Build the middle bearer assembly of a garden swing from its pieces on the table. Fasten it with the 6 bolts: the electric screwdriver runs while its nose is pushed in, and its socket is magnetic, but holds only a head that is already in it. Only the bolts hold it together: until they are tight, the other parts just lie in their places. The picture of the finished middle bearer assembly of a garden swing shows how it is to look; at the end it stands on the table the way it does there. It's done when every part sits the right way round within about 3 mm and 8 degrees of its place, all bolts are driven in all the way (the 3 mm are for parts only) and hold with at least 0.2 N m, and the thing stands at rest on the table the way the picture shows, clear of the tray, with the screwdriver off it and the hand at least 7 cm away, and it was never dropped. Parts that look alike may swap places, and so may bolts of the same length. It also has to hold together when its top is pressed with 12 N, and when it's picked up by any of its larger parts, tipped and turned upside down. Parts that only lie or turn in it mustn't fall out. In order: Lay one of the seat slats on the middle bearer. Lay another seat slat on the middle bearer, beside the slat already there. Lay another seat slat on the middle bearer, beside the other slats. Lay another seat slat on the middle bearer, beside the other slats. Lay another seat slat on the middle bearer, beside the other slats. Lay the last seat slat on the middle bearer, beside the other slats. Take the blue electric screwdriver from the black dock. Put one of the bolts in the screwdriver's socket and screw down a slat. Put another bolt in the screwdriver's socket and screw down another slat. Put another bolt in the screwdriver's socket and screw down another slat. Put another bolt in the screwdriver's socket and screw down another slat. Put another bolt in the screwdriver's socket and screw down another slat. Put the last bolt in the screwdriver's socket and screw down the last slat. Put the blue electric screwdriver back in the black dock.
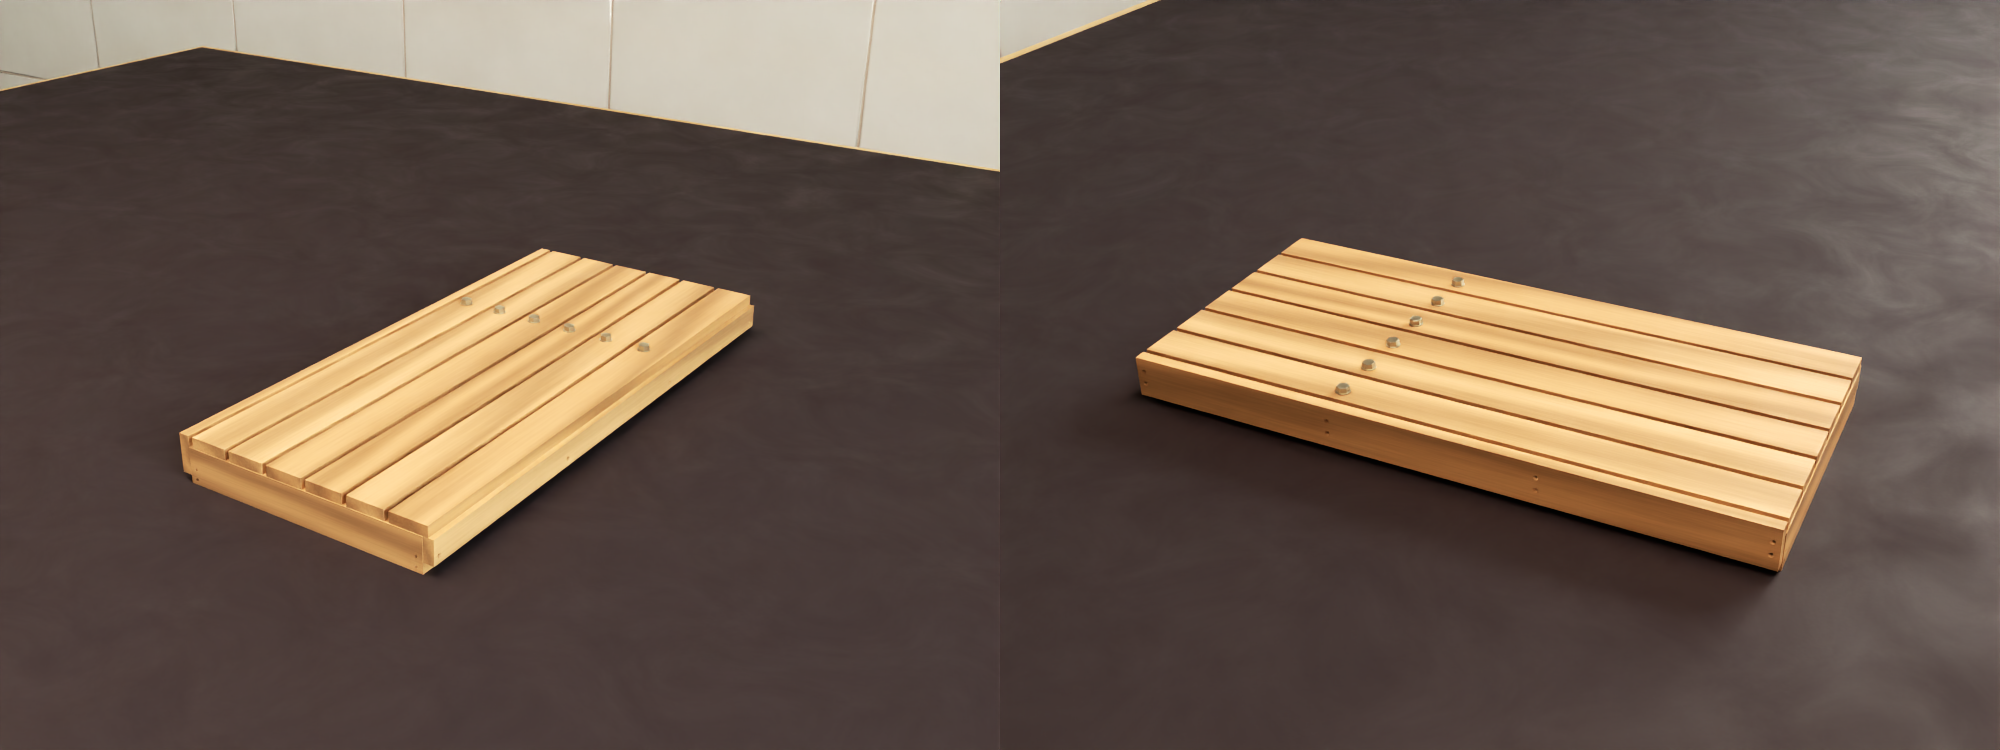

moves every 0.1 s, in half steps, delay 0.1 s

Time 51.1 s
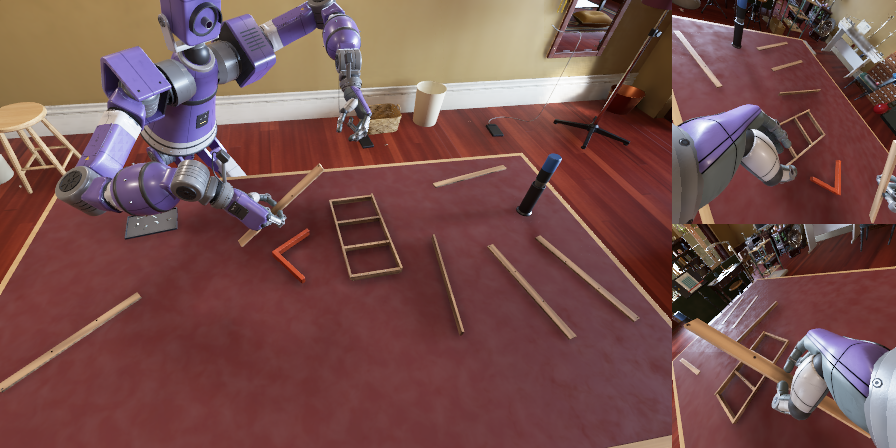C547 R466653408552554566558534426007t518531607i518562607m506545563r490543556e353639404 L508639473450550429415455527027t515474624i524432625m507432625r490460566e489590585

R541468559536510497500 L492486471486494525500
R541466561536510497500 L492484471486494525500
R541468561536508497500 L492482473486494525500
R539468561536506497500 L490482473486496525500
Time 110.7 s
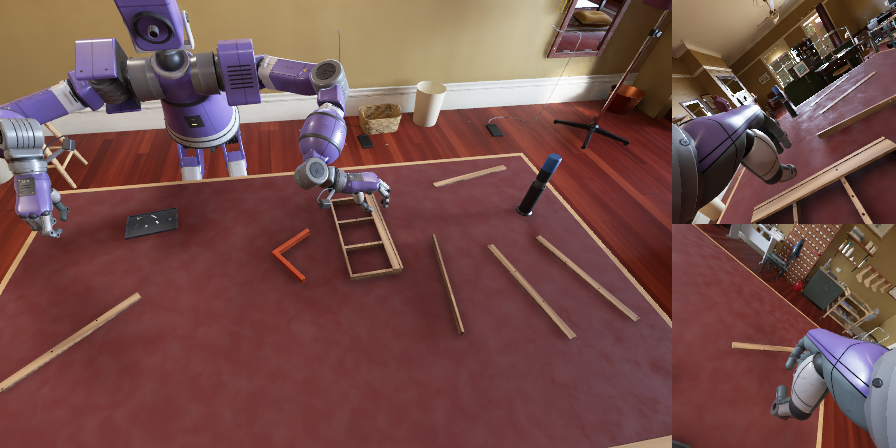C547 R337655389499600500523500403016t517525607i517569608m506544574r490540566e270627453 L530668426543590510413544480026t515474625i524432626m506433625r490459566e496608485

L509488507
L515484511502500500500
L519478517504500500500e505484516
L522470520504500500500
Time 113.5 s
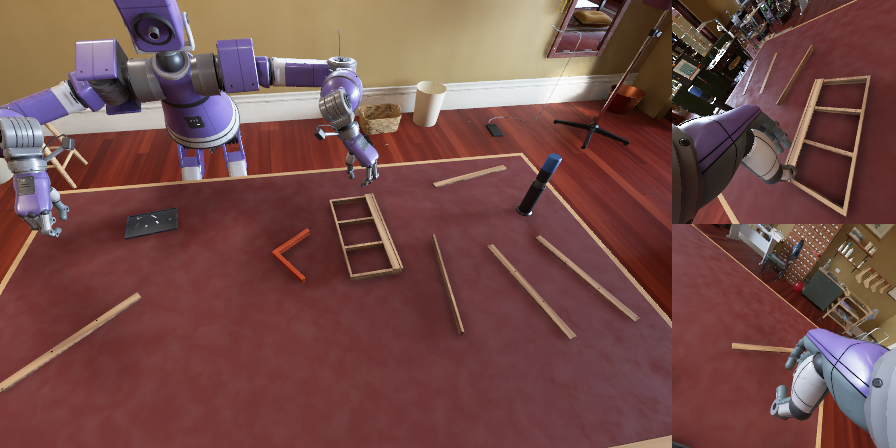C547 R337655389499600500523500403016t517525607i517569608m506544574r490540566e270626453 L514663447493599512415487552026t515474625i524432626m506433625r490459566e504622529

L422484446490544505500e499522466
L424476449490542503500e499514464
L426474453490540501500e499510462
L433476461492536499500e499506466
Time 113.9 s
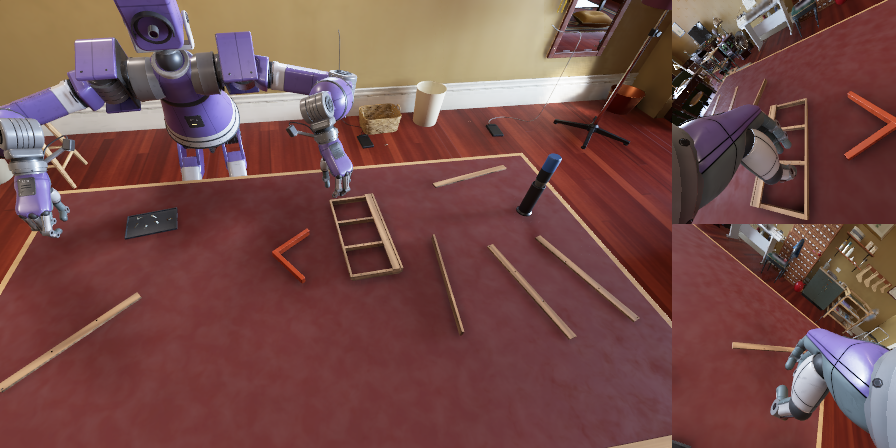C547 R337655389499600500523500403016t517525607i517569608m506544574r490540566e270627452 L496660434492599508438489578026t515474625i524432626m506433625r490459566e504628521

L435474465492534499500
L444472470492530497500e498498470
L450478478494526496500
L457480483494522496500e498496478
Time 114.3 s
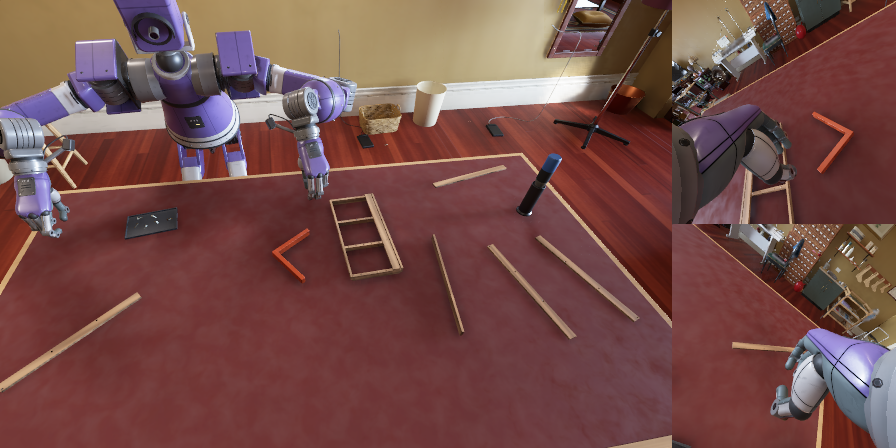C547 R337655389499600500523500403016t517525607i517569608m506544574r490540566e270628452 L482655426496600504460495592026t515474625i524432626m506433625r490459566e503629513

Re498494502 L465484487496518496500
L475486490496514496500
L481490491496510498500
L490496495498506500500
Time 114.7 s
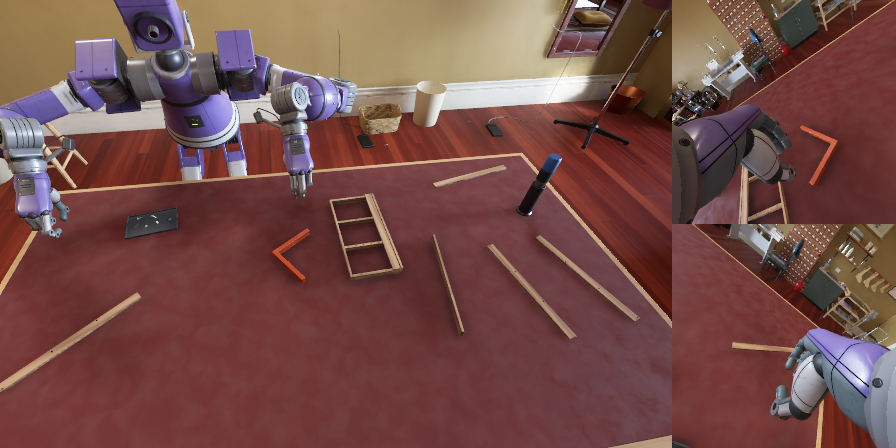C547 R337655389499600500523500403016t517525607i517569608m506544574r490540566e270627453 L474651423500600500474500597026t515474625i524432626m506433625r490459566e503628508

hold
hold
hold
hold
L500500500
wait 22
Rt500499500i500501500
R492496497t500498500i500502500 L500490500
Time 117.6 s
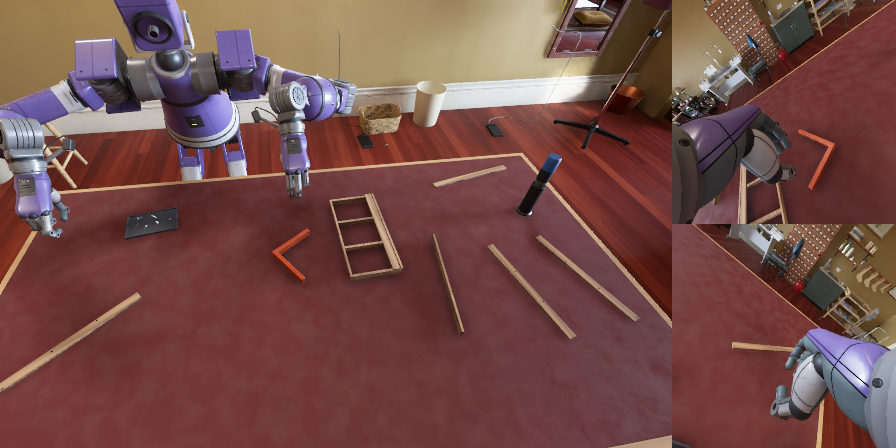C547 R337655389499600500523500403016t517525607i517569608m506544574r490540566e270627453 L473650422500600499477500597026t515474625i524432626m506433625r490459566e503629508

R479490492500498500500 L500478500
R459480485500496500500 L498458500502500500500
R440472478500494500500 L498438500
R426466473500492500500 L498428500e496476468
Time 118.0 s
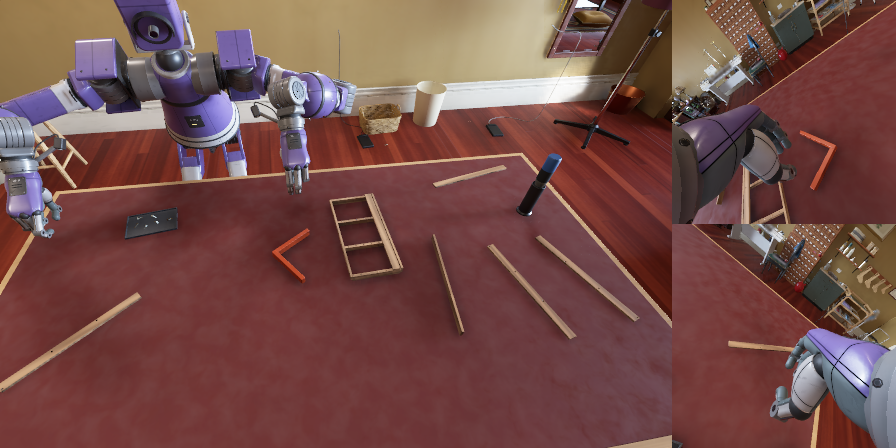C547 R332653387499600500525501403019t517523607i517571608m506544574r490540566e268625455 L473645422500600500476500597026t515474625i524432626m506433625r490459566e502628505

R418464470500492500500 L500428502
R411460468500492500500 L500442502
R409460467500492500500 L500462502
R411458468498492500500 L500480502
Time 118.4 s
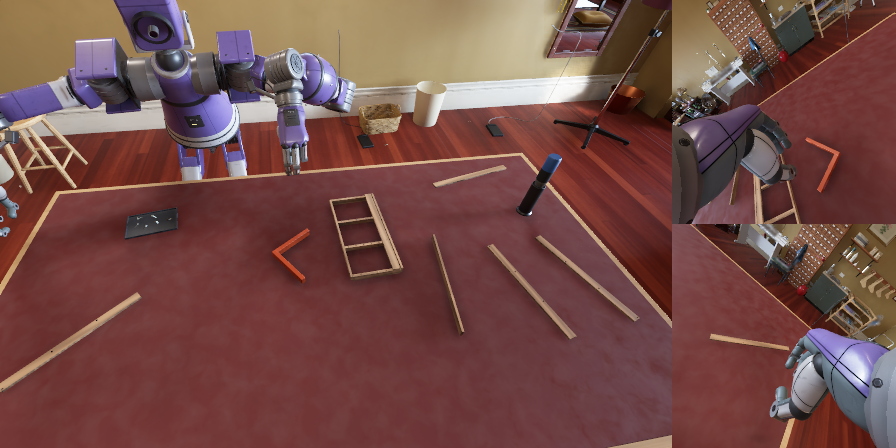C547 R315645381499600501531501405019t517523607i517571608m506544574r490540566e265621460 L473630422500600500477500597026t515474625i524432626m506433625r490459566e501623499

R413454468498492500500
R418458470500492500500
R418462470500492502500
R422466470500494502500
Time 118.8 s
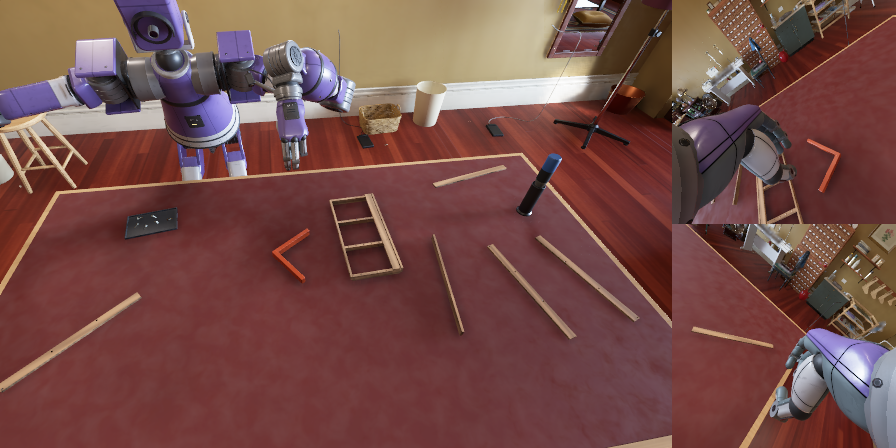C547 R295636374500600500537500407019t517523607i517571608m506544574r490540566e265620459 L473628423500600500477500597026t515474625i524432626m506433625r490459566e501622498

R434468473500494502500 L500500500
R450476478
R465486487500498502500
R479492492
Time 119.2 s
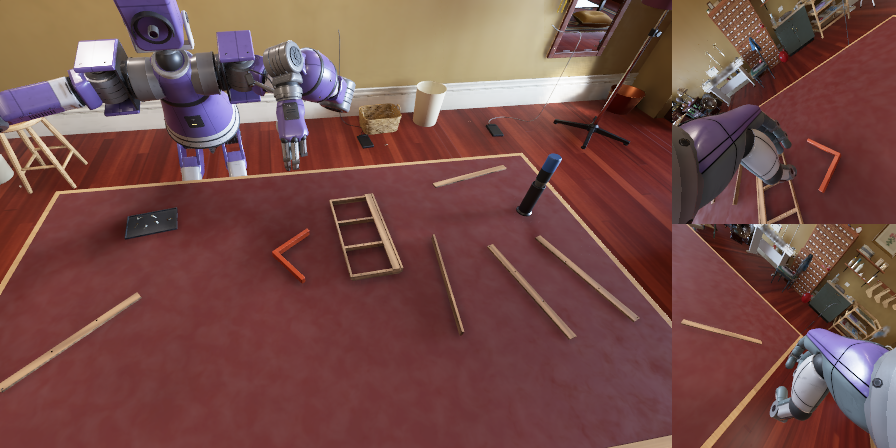C547 R281629368500600500541500409019t517523607i517571608m506544574r490540566e270618452 L473628423500600500476500597026t515474625i524432626m506433625r490459566e501622498

hold
R498500500498500500500
hold
R500500500
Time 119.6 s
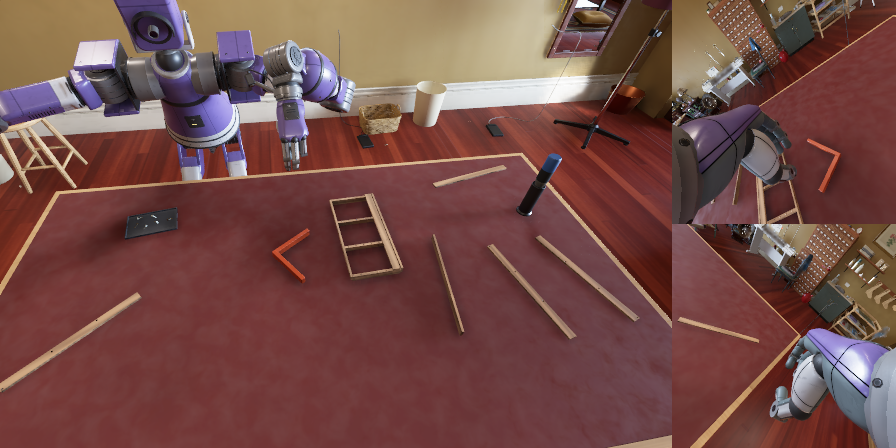C547 R278628367499600500542500409019t517523607i517571608m506544574r490540566e271617451 L473628423500600500476500597026t515474625i524432626m506433625r490459566e501622498

hold
B500500501
B500499508
B499497522
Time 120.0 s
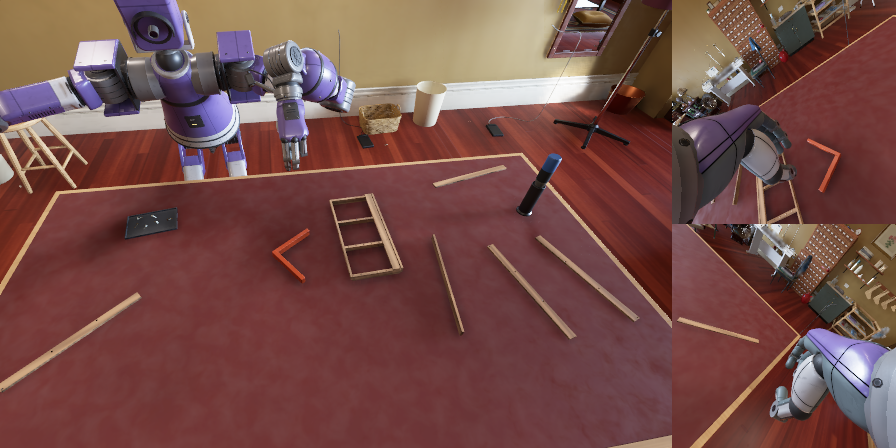C547 R278628367500600500542500409019t517523607i517571608m506544574r490540566e271617451 L473628423500600500476500597026t515474625i524432626m506433625r490459566e501622498

B499495538
B499493551
B499492561
B498491568
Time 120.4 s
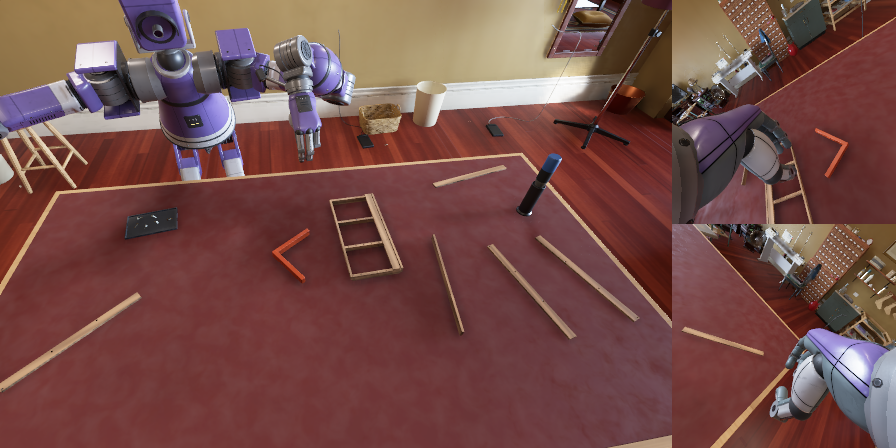C547 R293628358500600500551500414019t517523607i517571608m506544574r490540566e277617440 L481628434500600500466500594026t515474625i524432626m506433625r490459566e502622511

B498491569
B499491567
L500500500502500500500 B499492562
B499494551
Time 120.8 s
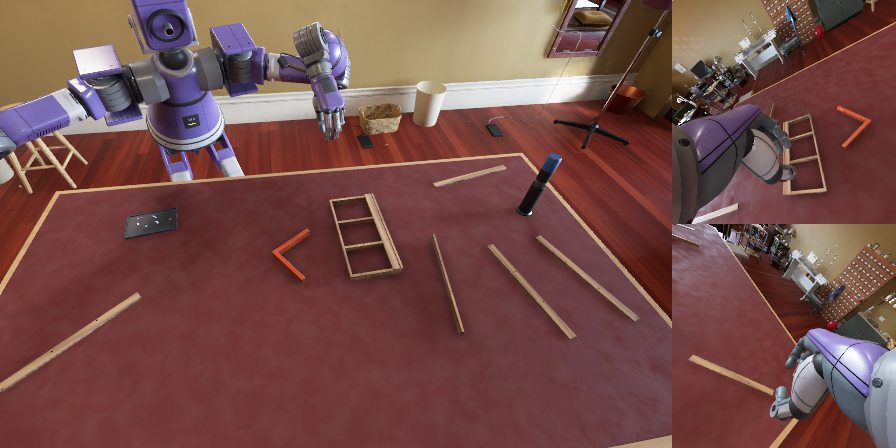C547 R328628344500600500568500427019t517523607i517571608m506544574r490540566e294617421 L495628458500600500447500585026t515474625i524432626m506433625r490459566e499622538

B499495539
B499497525
R498500500500500500500 B500499510
hold
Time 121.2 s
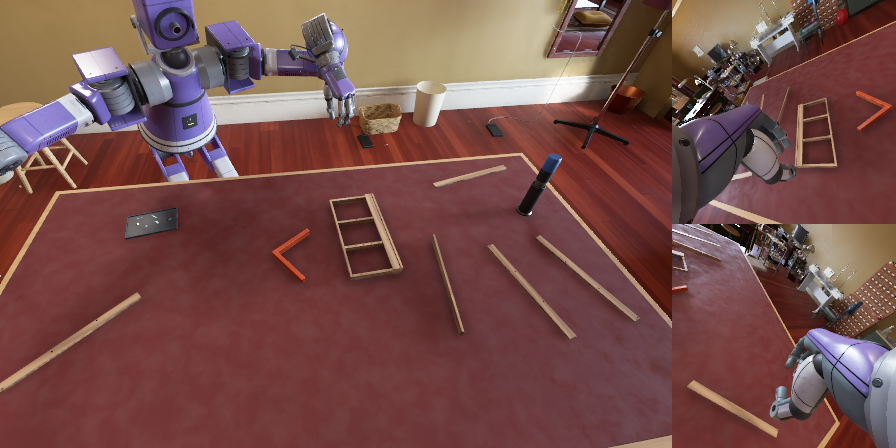C547 R349628339499600500577500436019t517523607i517571608m506544574r490540566e307617412 L501628473500600501437499578026t515474625i524432626m506433625r490459566e494622553

hold
hold
hold
hold
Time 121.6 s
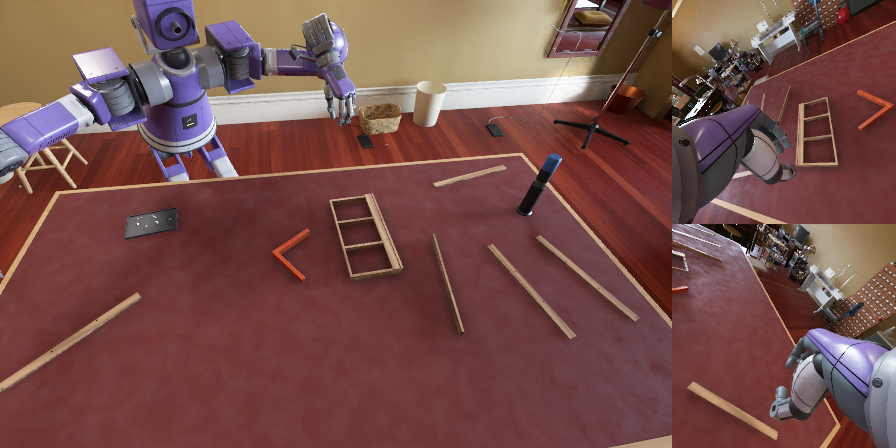C547 R349628339499600500577500436019t517523607i517571608m506544574r490540566e307617412 L501628473500600501437499578026t515474625i524432626m506433625r490459566e495622553

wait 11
R500502500
R500512500
R500526500
R498546500
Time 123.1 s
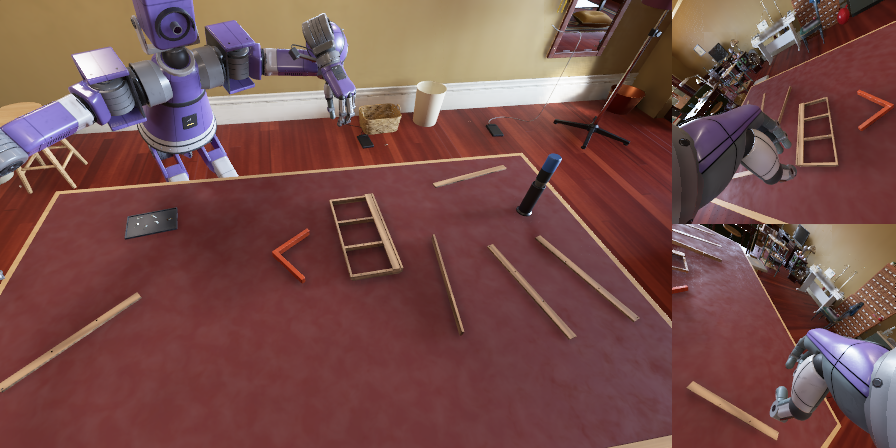C547 R349630339499600500577500436019t517523607i517571608m506544574r490540566e306618412 L501628474500600501437499578026t515474625i524432626m506433625r490459566e495622553

R498564502
R498582502
R498592500
R498598498
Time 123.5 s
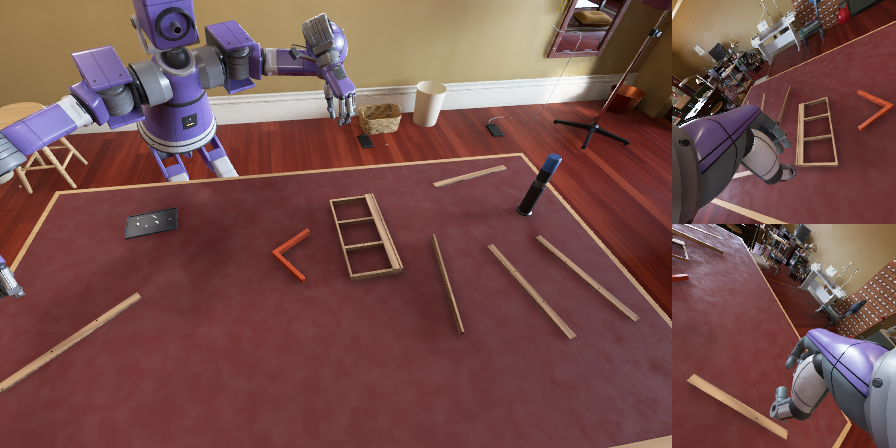C547 R349645340499600500577500436019t517523607i517571608m506544574r490540566e301622415 L501628474500600501437499578026t515474625i524432626m506433625r490459566e495622553

R496594496
R496594498
R498594502
R498594502
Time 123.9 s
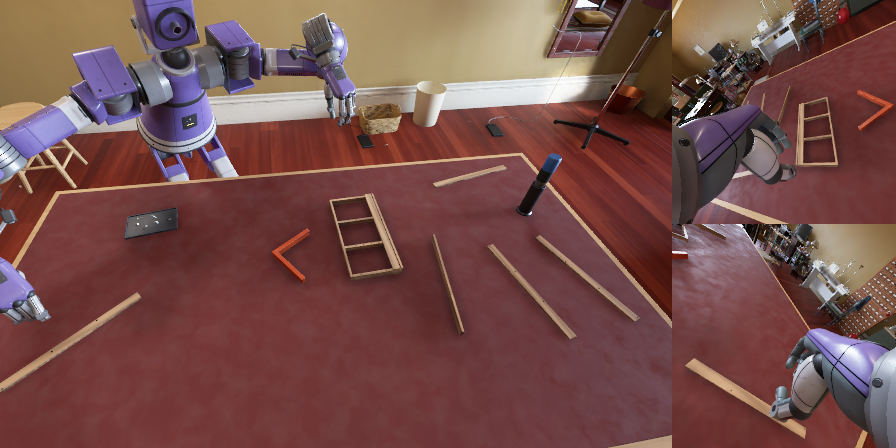C547 R348666339499600500577500436019t517523607i517571608m506544574r490540566e297625419 L501628474500600501437499578026t515474625i524432626m506433625r490459566e495622553

R498590500e498514504
R498584500
R498572498
R500558500
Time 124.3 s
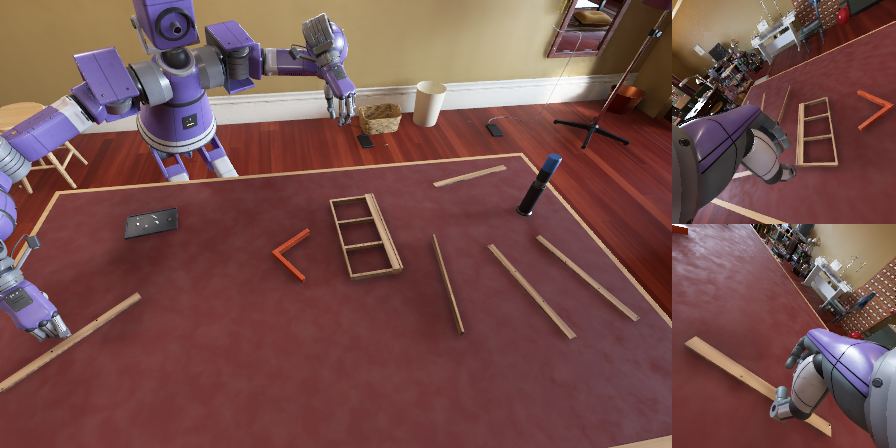C547 R348686340500600500577500436019t517523607i517571608m506544574r490540566e296629420 L501628474500600501437499578026t515474625i524432626m506433625r490459566e495622553

R498546500
R498536500
R500530498
R500526498
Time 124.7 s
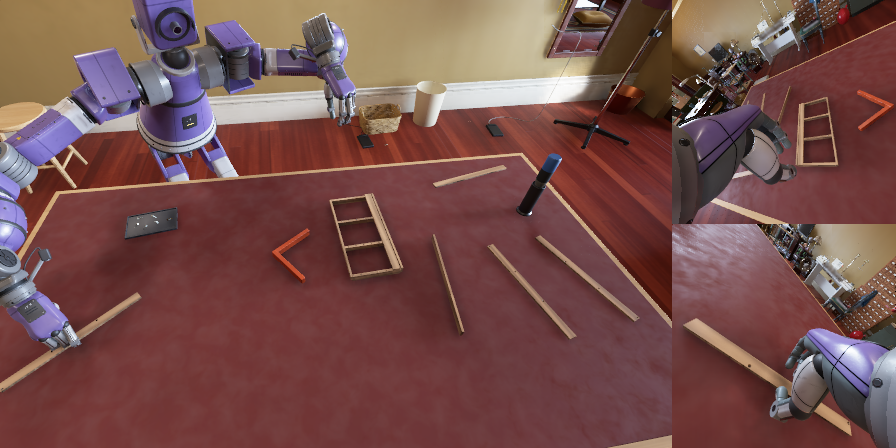C547 R348695339500600500577500436019t517523607i517571608m506544574r490540566e298633419 L501628474500600501437499578026t515474625i524432626m506433625r490459566e495622553

R500524500
R500514502
R500504500
hold
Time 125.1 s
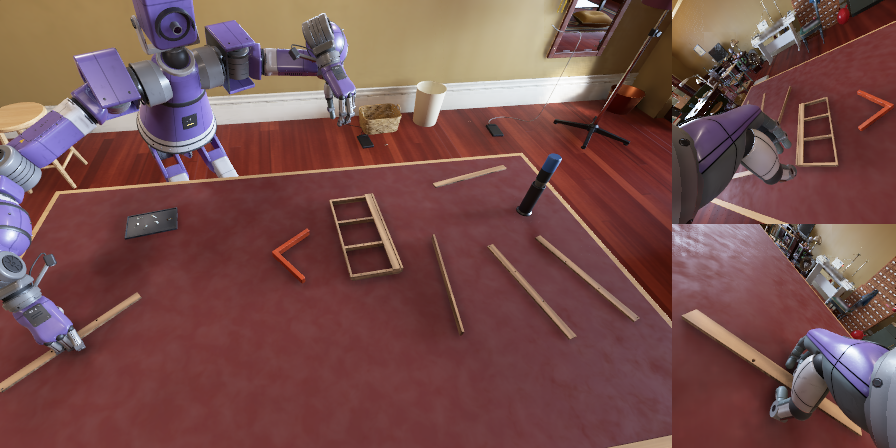C547 R348699339500600500577500436019t517523607i517571607m506544574r490540566e299636419 L501628474500600501437499578026t515474625i524432626m506433625r490459566e495622553

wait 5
Ri499500501
hold
hold
hold
R500504500
R500506500
hold
Ri499501501
hold
R498508500t501506500i501495501
Rt501511500i501490501
Rt500504499i500497499m500500499
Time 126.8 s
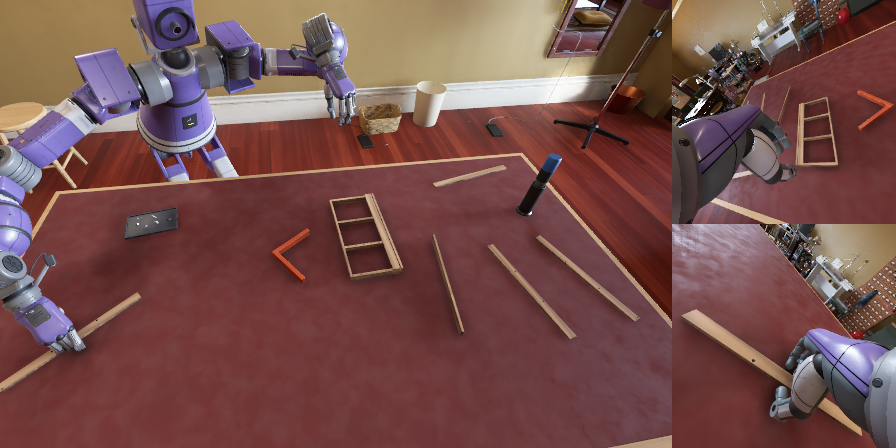C547 R348699339500600499577500436017t517524607i517569607m506544574r490540566e299636419 L501628474500600501437499578026t515474625i524432626m506433625r490459566e495622553

Rt501506497i501494497m500500497r500500497
R500506502t501508496i502492496
Ri501492497m500500497r500500497
R500506502t500508497i501492497m500500497r500500497
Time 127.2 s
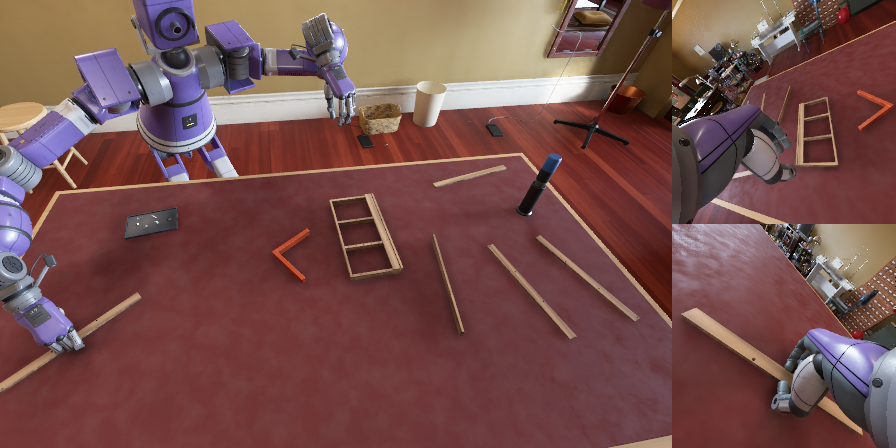C547 R348700339500600500577500436007t518531605i518563606m506544572r490540563e299636419 L501628474500600501437499578026t515474625i524432626m506433625r490459566e495622553

Rt500509497i501491497m500500497
Rt501509497m500500497r500500497
Ri502490497m500500497r500500497
Rm500500497
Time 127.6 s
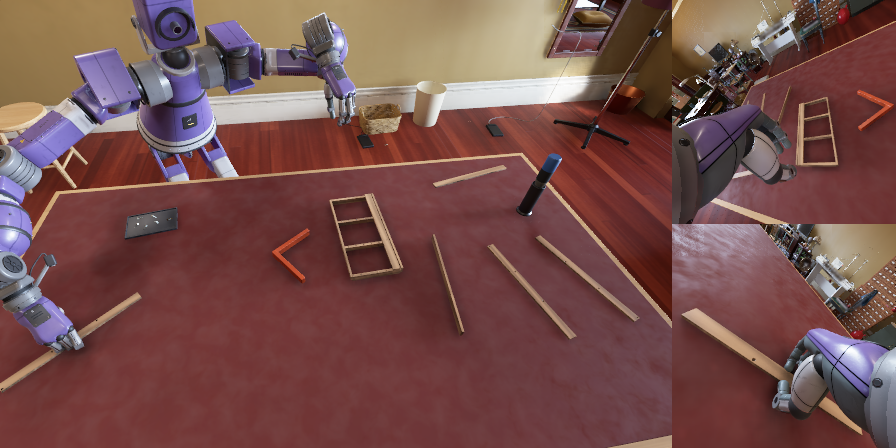C547 R348699339500600499577500436007t518532605i518563607m507544568r490540560e299636419 L501628474500600501437499578026t515474625i524432626m506433625r490459566e495622553

Rm500500497r500501498
Rm500500497
R500506502m500501498r500501499 L500500498t500501500i500499500m500499500
R500492502r500501499 L495498492494498506500
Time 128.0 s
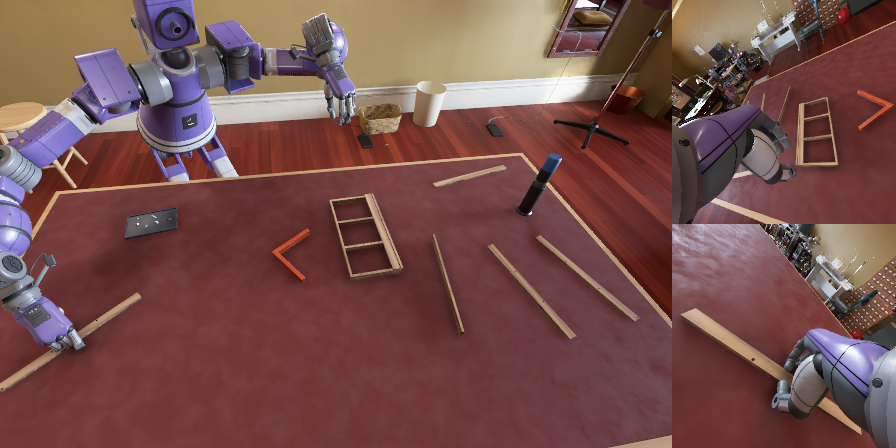C547 R348699339500600499577500436007t518532606i518563607m507544564r490541557e299636419 L501628474500600501437499578026t515474625i524432626m506433625r490459566e495622553

R502474502m500501499 L491496485491494513500m500499500
R510448505502502498500t500511495i501489495r499501499 L490496479487492517500
R521432512506504494500 L488496473483492519500
R540432527511508487500t501511495 L484494471482490521500
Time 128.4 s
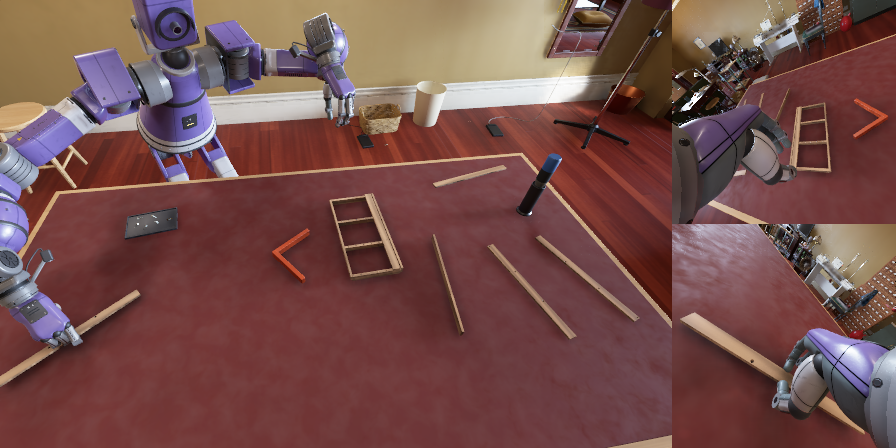C547 R349694340500600500576500435007t518531606i518562608m507545563r490542556e298633420 L499627470492600495434498575028t515475625i524431626m506432625r490459566e495623552

R557440538517510481500 L482494473484490523500
R565448543518512479500 L482496475484492523500
R570454547520514476500 L484496475484492521500
R568458551524514476500 L484496475484490523500
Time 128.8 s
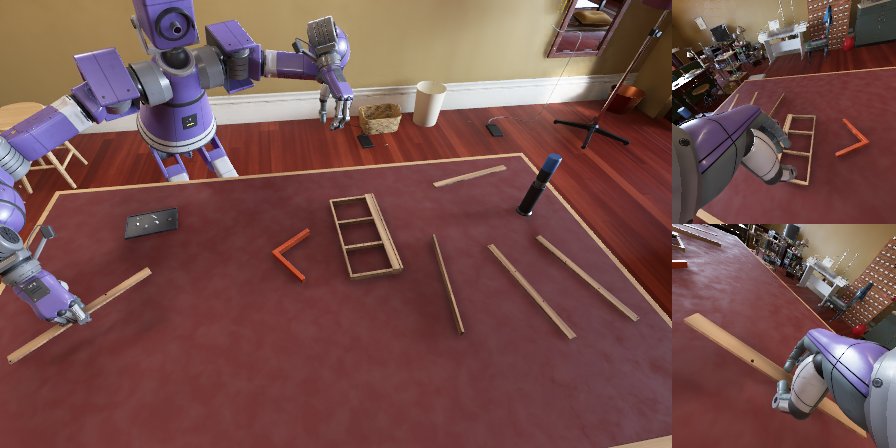C547 R361680348513599510571498430007t518531607i518562608m507545562r489543556e295629420 L495626464475595481429496571028t515475625i524431626m506432625r490459566e495625550

R568462551524514476500 L484496475484490523500
R570464551524514478500 L486496475486492523500
R572466553526514478500 L486498473486492523500
R574464555526512478500 L484498473486492525500
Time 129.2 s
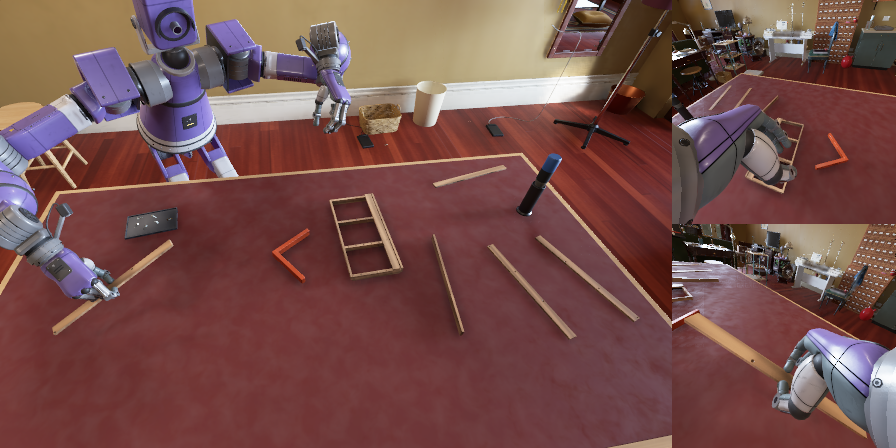C547 R377671360532591525563500422007t518531607i518562608m507545562r489543556e295628421 L491624458461586468426491567028t515475625i524431626m506432625r490459566e494628549

R574462555526512478500e510500493 L484500475486492525500
R572460551526512478500 L486498475486492525500
R572456551528512478500 L484496471486494525500
R572462549529510480500 L486498471488494525500
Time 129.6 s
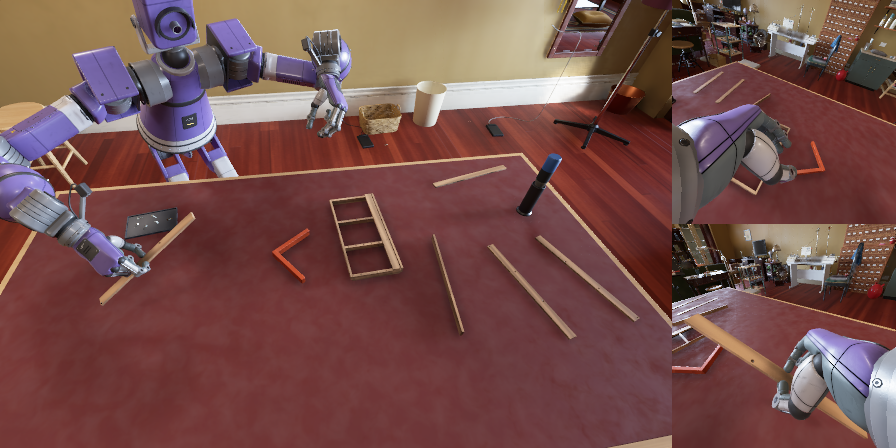C547 R394662372549578538555506417007t518531607i518562608m507545562r489543556e297629419 L487623451448573456424484563028t515475625i524431626m506432625r490459566e494632547

R576462551529510482500 L484498471486492525500
R576458551527510482500 L482498473486494525500
R574456553529508482500 L482498473488496525500
R572460551529508482500 L482498473488494527500
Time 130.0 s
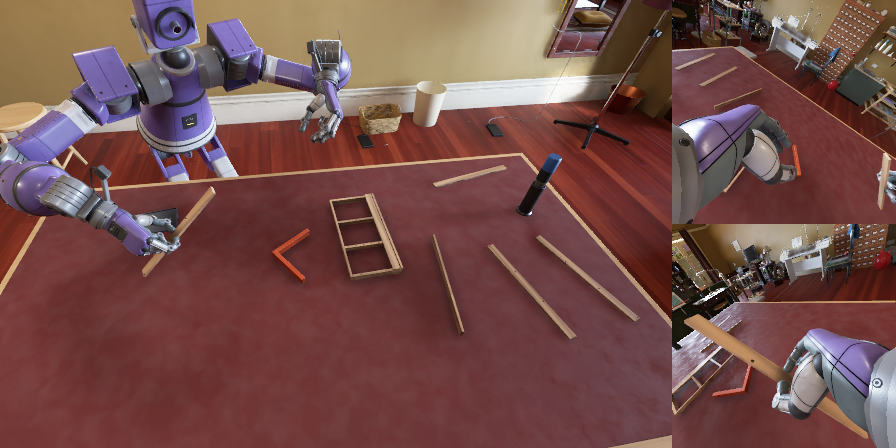C547 R411652384563561549550517415007t518531607i518562608m507545562r489543556e303633416 L483622445437557447425475562028t515475625i524431626m506432625r490459566e493637545

R570466549529508482500e535516485 L480496473488494527500
R574462551531506482500t500511495 L480496473488496527500e495520490
R578458552531506482500 L480498471488496527500
R578460554531506484500 L482498469488496527500
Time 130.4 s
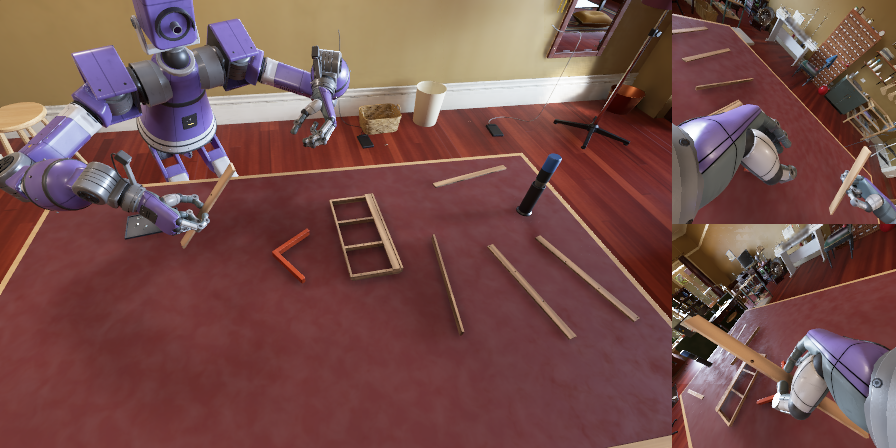C547 R427643395572540557549529418007t518531607i518562608m507545562r489543556e311637413 L478621438429539441429466562028t515475625i524431626m506432625r490459566e491641542

R572462555531504484500 L482498471488498525500
R574460555531504482500 L484498471488498527500
R574460553531502484500e566518491 L486496471488498527500
R566464547529502486500 L486496471488498527500
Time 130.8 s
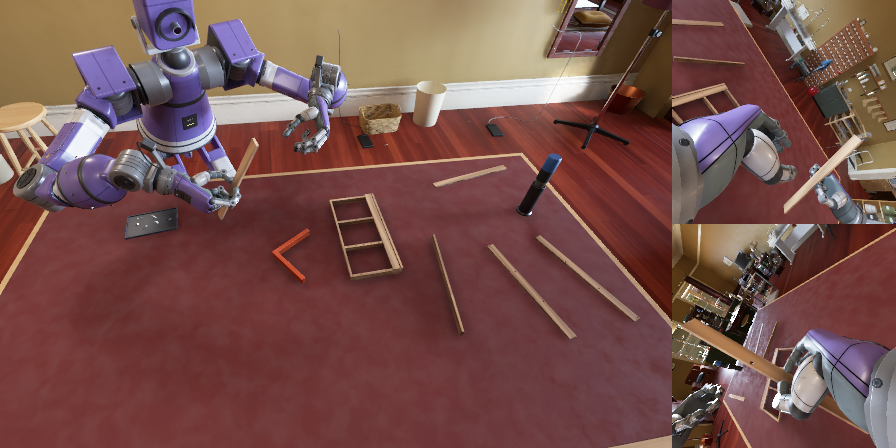C547 R444633408578516561551541424007t517531607i518562608m507545562r489543556e325643410 L474619432425518437436457564028t515475625i524431626m506432625r490459566e489647538

R557466542525502486500 L484496469490498527500
R541476533517500491500t501511495 L484498475492498523500
R526486522512500493500 L489498481493500517500
R511494511 L495500490497500508500
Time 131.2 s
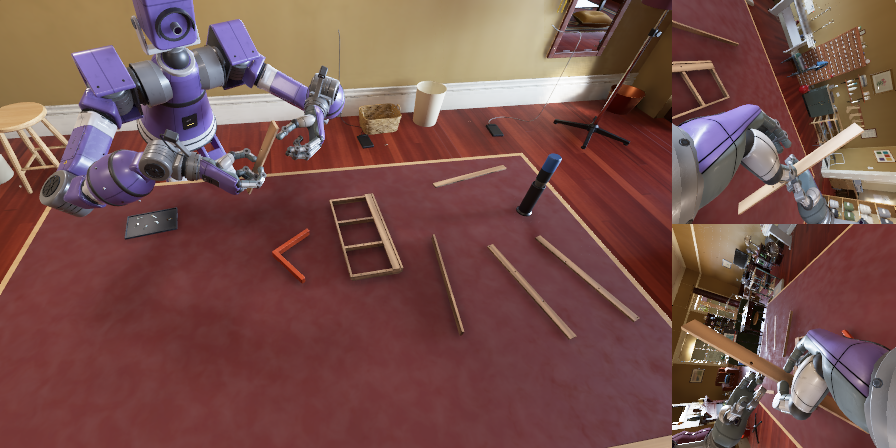C547 R457625417579497562555549433007t517532607i518562608m507545562r489543556e337646409 L471618425424499435444451567028t515475625i524431626m506432625r490459566e486653533

hold
L500500500
hold
hold
hold
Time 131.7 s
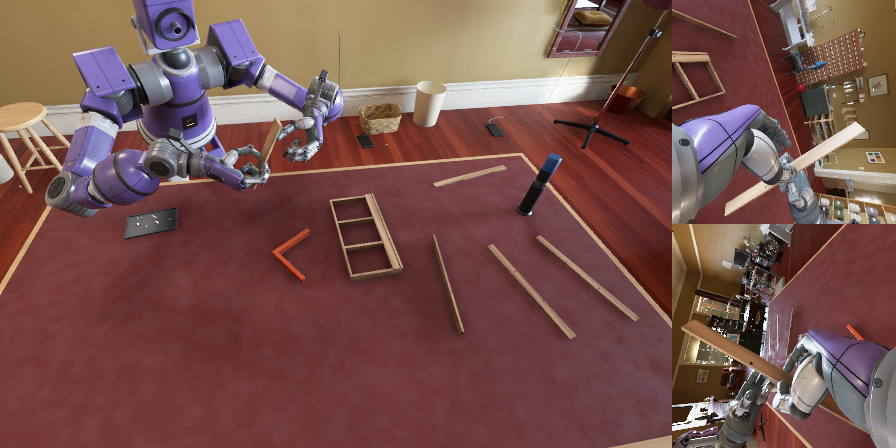C547 R458624418579495561555550434007t517532607i518562608m507545562r489543556e339647409 L470617424424495435446450567028t515475625i524431626m506432625r490459566e485654532

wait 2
L496500496
L489502489
L481502481500502502500
L472502474
L470502474
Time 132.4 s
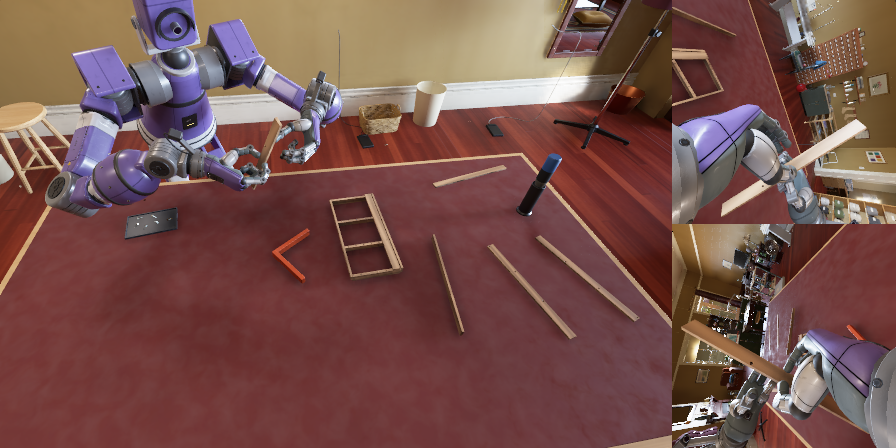C547 R458624418579495561555550434007t517532607i518562608m507545562r489543556e339647409 L468618422424494436447449568028t515475625i524431626m506432625r490459566e485654530

L474498480
L483498485
L487500487
L491500491
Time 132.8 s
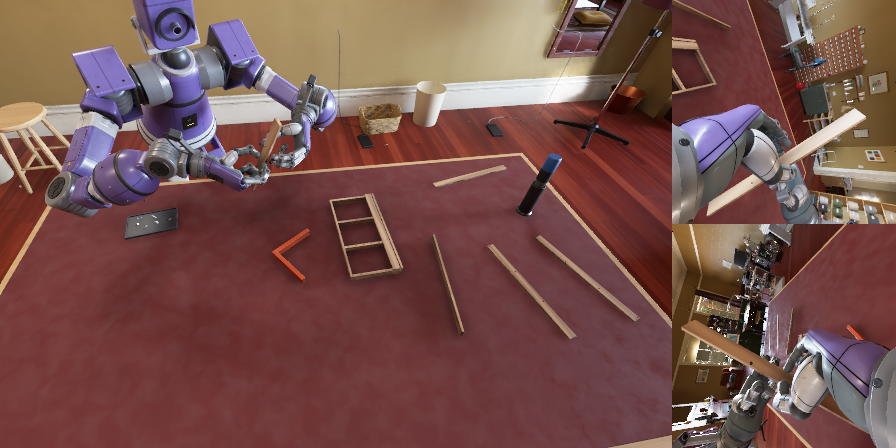C547 R458624418579495561555550434007t517532607i518562608m507545562r489543556e339647409 L462618417424494436447449568028t515475625i524431626m506432625r490459566e484654525

L496500496
hold
L500500500
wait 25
Lt500498500i500502500m500501500
Lt500493500i500506500m500505500
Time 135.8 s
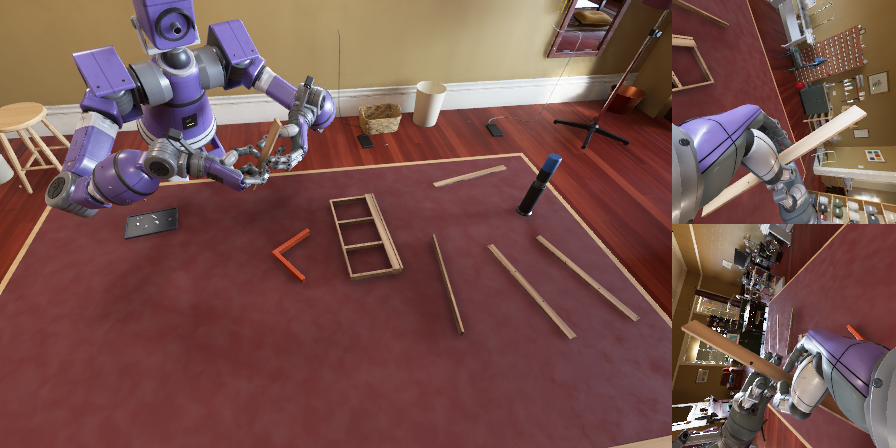C547 R458624418579495561555550434007t517532607i518562608m507545562r489543556e339647409 L461618416424494436447449568028t515475625i524431626m506432625r490459566e483655524

Ri502489494 Li500506500
Lt500494500i500506500m500505500
Rt502511495 Lt500499500i500502500m500501500
Lt501494498i500504499m500502499r500500499
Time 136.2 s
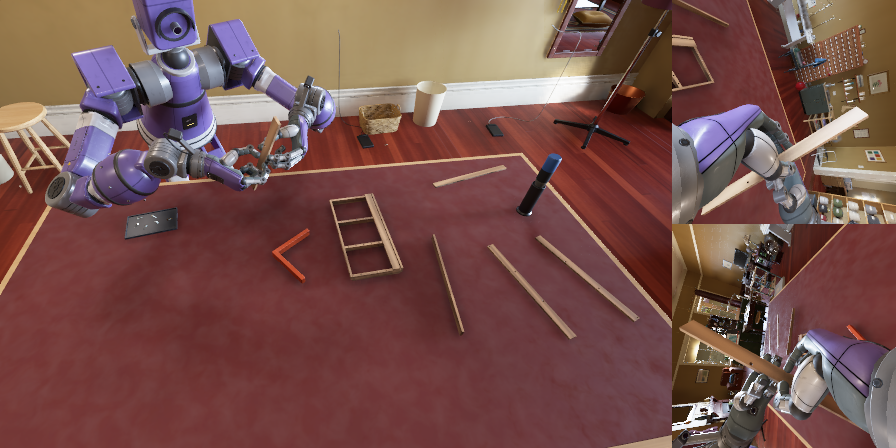C547 R458624418579495561555550434007t517531607i518562608m507545562r489543556e339647409 L461618416424494436447449568018t515469625i524437626m507436626r490459566e483655524

Lt501490497i499505498m500504498r500500497
Lt501489497i499506498m499505498
Lt501489497i499507498m499506498r500500497
Lr500500497
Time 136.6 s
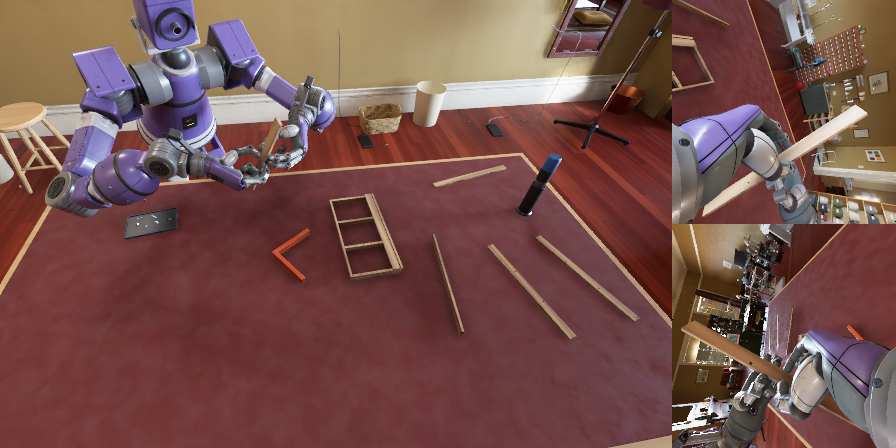C547 R458624418579495561555550433007t517531607i518562608m507545562r489543556e339647409 L461618416424494436447449568016t515468625i524437626m506437625r490459563e483655524

hold
Lm500505498r500500497
hold
Lr500499497
Rt501509496i501492496 Lt501488496i499508498m500506498
Rt501503499i501497499 Lt501482494i498511497m500509497r500499498
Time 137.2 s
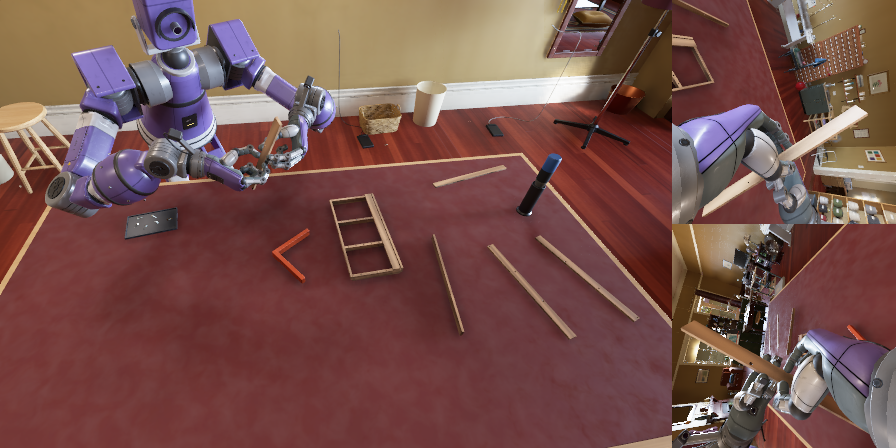C547 R458624418579495561555550433007t517531607i518562608m507545562r489543556e339647409 L461618416424494436447449568016t515468625i524437626m506437625r490459559e483655524

Rt500499500i500501500 Lt501481493r500499499
Li498511496m499509496r500499499
Rt500497500i500502500
Rt500497500i500503500 Lt503481494r500499499
